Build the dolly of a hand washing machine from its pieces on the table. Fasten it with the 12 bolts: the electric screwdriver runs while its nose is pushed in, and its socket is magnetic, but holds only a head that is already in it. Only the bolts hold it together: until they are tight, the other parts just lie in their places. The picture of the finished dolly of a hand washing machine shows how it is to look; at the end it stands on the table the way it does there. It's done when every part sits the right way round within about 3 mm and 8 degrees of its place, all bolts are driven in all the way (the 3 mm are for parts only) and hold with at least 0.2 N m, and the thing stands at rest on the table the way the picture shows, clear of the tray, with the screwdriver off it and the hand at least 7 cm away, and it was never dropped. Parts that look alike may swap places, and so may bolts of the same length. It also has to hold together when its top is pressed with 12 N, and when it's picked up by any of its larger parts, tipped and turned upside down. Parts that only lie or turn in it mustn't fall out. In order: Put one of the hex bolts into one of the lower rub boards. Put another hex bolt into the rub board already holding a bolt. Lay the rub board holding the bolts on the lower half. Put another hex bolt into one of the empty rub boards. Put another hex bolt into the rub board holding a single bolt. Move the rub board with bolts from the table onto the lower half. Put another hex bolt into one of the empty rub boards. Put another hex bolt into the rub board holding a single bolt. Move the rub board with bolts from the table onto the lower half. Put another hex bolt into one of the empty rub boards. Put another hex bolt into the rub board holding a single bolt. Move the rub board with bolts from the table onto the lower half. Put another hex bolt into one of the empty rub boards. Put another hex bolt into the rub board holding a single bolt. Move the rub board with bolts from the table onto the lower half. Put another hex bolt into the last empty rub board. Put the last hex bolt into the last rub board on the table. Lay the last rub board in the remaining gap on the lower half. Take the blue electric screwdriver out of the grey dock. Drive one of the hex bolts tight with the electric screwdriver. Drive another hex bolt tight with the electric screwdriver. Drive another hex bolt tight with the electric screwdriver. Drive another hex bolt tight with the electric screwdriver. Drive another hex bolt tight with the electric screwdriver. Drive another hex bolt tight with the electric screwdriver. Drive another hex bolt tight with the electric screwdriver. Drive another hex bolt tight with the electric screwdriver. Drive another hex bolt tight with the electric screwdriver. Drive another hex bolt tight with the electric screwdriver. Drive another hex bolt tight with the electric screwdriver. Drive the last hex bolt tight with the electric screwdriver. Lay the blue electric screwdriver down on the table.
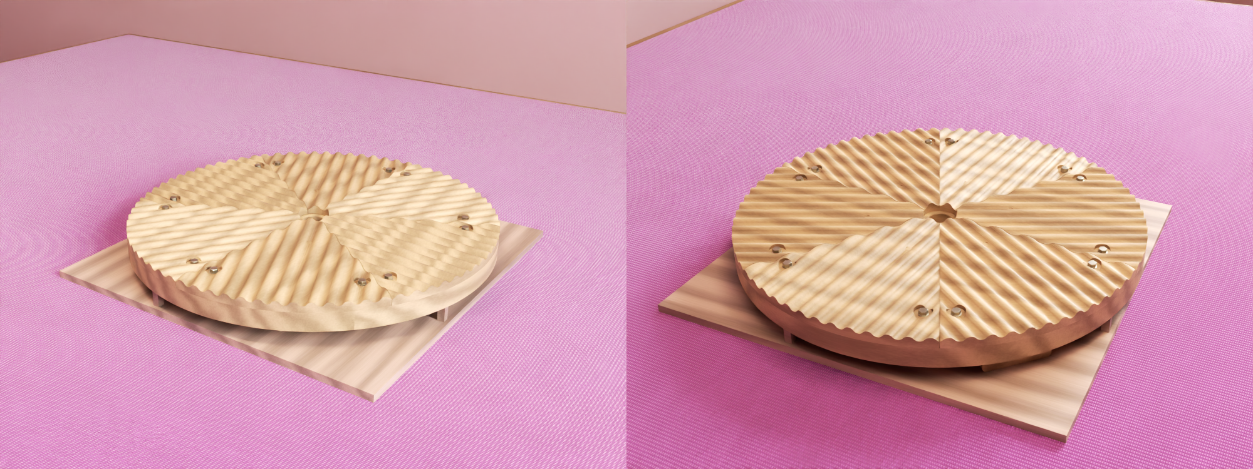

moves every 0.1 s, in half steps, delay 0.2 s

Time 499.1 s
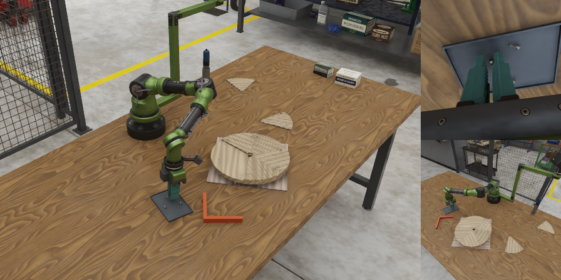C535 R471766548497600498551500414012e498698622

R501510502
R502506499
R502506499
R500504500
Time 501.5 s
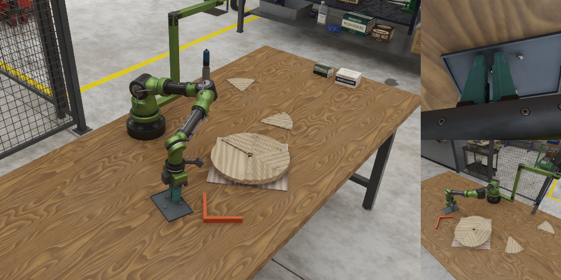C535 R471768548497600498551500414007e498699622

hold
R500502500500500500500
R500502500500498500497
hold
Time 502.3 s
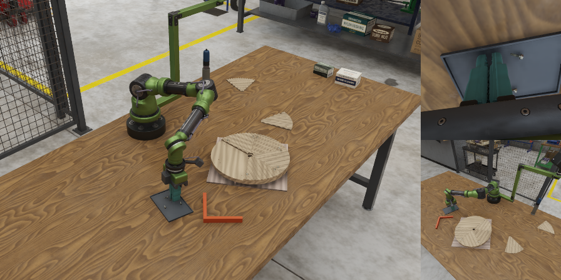C535 R471768548497600497552499414007e498699623

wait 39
R501494502
R503478501
R513466509498498496500
R538468531496494491500
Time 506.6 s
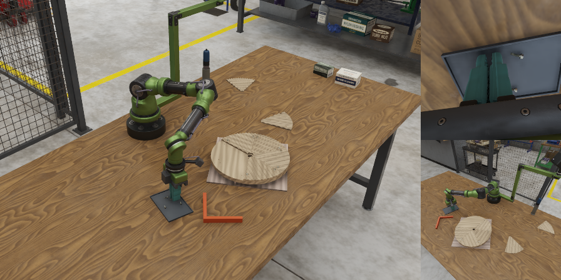C535 R471766548497600497552499414007e498698623

R563474550495490489500e524476566
R579478561494488487500
R583482565495488485500
R584482567497486484500e515478581
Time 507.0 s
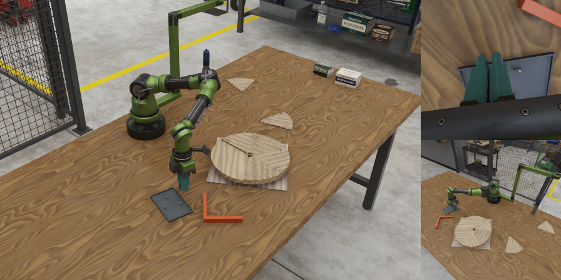C535 R483760558505600493557492418007e503692636

R583482570497486484500
R584482571499488483500
R583484574501488484500e499482575
R579486576501486484500
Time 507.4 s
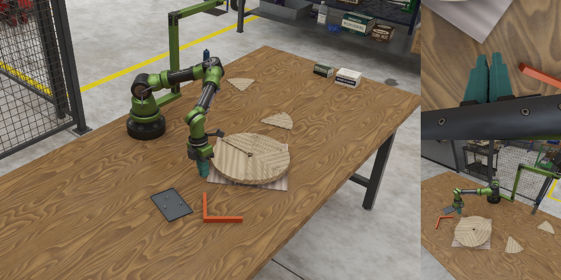C535 R502756572518598492563482424007e505687653

R574486578501486484500
R572488584503486483500e489486571
R568488590505486482500
R561490593508486483500
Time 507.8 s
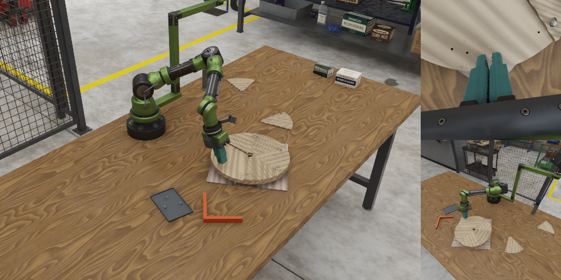C535 R518753590530595495568475431007e503684669

R551492587507488486500e470464554
R539494570507490490500e446416516
R528496555505492491500e428386483
R525494550505494491500e430402473
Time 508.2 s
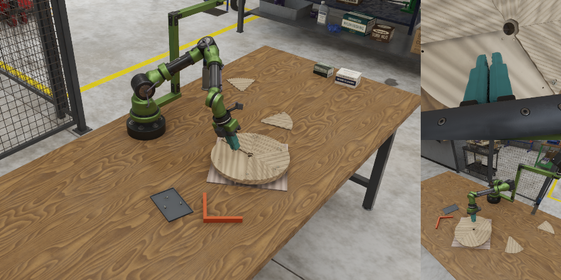C535 R529752608540592502571471436007e496674680

R524494557505492491500e438426476
R529494577508488490500e434434477
R534496597510486489500e436442477
R532498607512486488500e443454476
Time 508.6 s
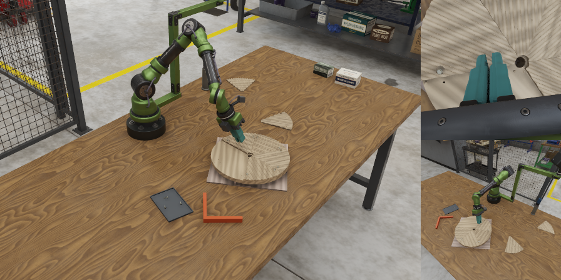C535 R535751621546588509573468439007e481656675

R528498608514486487500e453464475
R526498609514486487500e464474475
R525498612515484489500e476482476
R524496610515484491500e485490476
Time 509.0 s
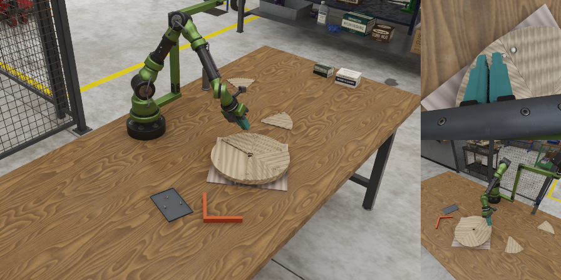C535 R542750644552582522576467444007e471648669

R522498609515484491500e494494478
R516498611518484492500
R513500613519484493500e509504496
R508502613519482493500
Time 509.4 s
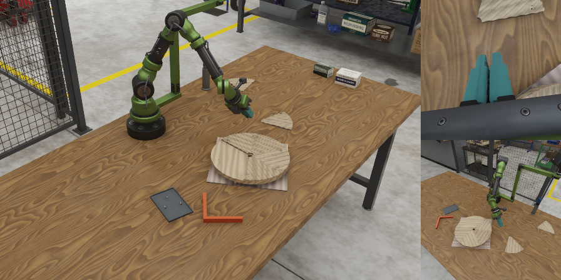C535 R547750668554575537580468449007e469647666

R503502611517482494500
R498504615518482496500
R496502614521482497500e522514505
R493504613522482499500
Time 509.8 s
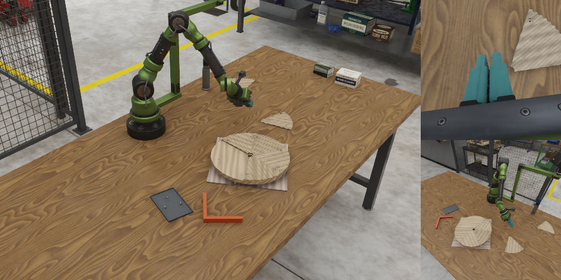C535 R548750693551567554585471456007e473649668

R488504611520482500500
R480506613520482500500e527522512
R475508608521482502500
R472508606520482504500
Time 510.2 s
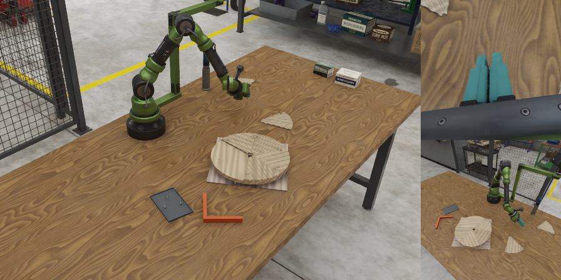C535 R545751717543558569590476464007e478653670

R467508605520480504500e535530508
R464508603520480504500
R460510600520480506500
R453510603519480509500e538542511
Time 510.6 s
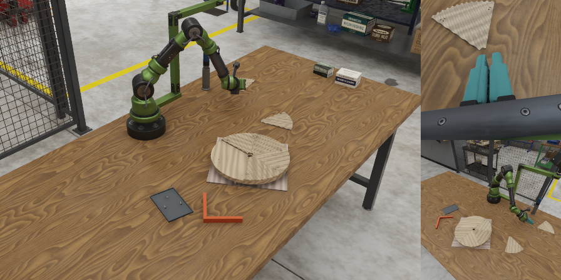C535 R539753740531548582595484474007e485659673

R454510601518480509500
R453510599518478509500e539552513
R451510595518478509500e540558510
R460508580515482509500
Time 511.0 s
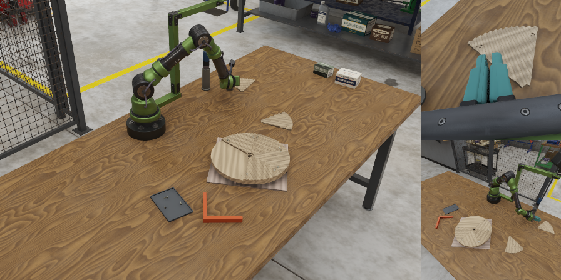C535 R529755763514537592599493488007e493669677

R467508566510486508500e527548512
R475506551508490507500e523542502
R486502533506492504500
R493500514503496501500
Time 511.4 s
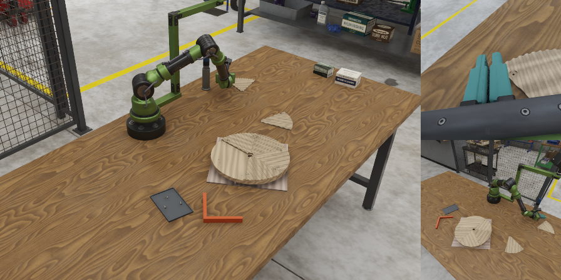C535 R521757778502529596600500498007e500680679

hold
hold
hold
hold
hold
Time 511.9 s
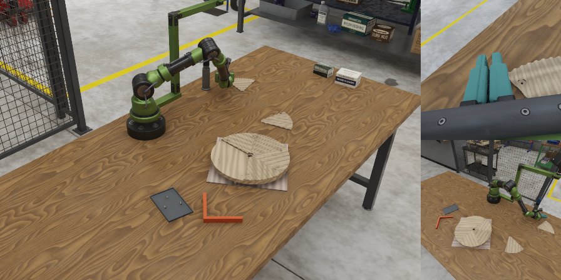C535 R520757779500528596600500500007e500681679

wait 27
R511504499
R524510500
R534514497
R539516498
R532516498
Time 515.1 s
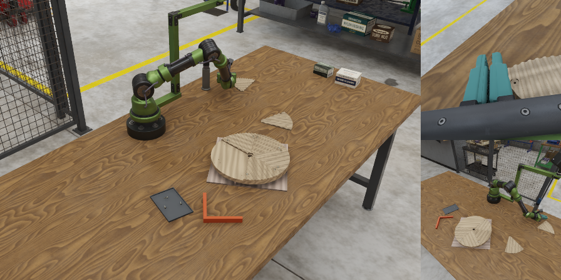C535 R525759779500528596600500500007e501684680

R520514500
R511510499
R504510500
R502508499
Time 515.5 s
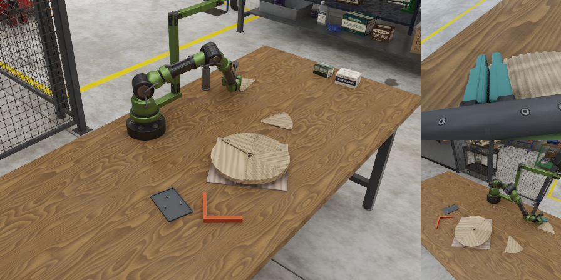C535 R530762779500528596600500500007e503687680

R500504500
R500504500
hold
R500502500
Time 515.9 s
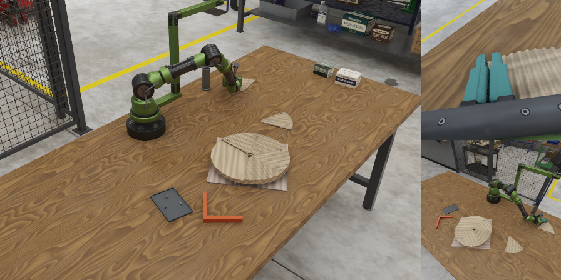C535 R530763779500528596600500500007e503688680

R500502500
hold
hold
hold
